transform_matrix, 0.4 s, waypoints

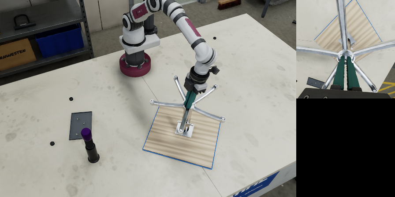R 481 22 185, -3 -15 -99, 100 1 -3, 5. Camera 1041 -421 1014, -59 28 -75, 43 90 0
matrix: -0.016 1.000 -0.026 0.481 0.988 0.012 -0.151 0.022 -0.151 -0.028 -0.988 0.185; gripper: 0.005

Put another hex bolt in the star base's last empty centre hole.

matrix: -0.018 1.000 -0.025 0.482 0.988 0.014 -0.151 0.023 -0.151 -0.028 -0.988 0.184; gripper: 0.020
